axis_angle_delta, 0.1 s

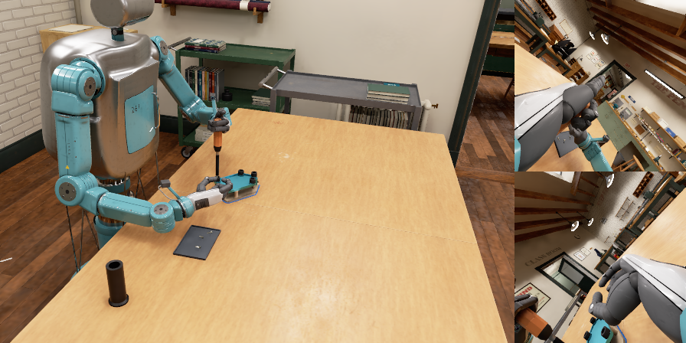R 472 -139 139, 3 98 18, 100 -4 5, 5, tips 17 33 107, 18 61 108, 7 43 74. L 382 -45 263, -43 -89 14, -90 42 -7, 0, tips 66 -94 80, 22 -36 64, 5 -34 61. Base. Camera 862 -1297 783, -21 87 -45, 97 25 4

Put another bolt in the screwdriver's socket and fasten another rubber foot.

right position: 0.0 0.0 0.0; gripper: 0.4; thumb: 0.0 0.0 0.0; index: -0.1 -0.1 0.0; middle: 0.0 0.0 0.0
left position: 0.0 0.0 -0.2; rotation: 0.91 -0.42 -0.01 0.3; thumb: -0.1 -0.1 0.0; index: 0.0 -0.4 -0.5; middle: 0.1 -0.6 -0.7
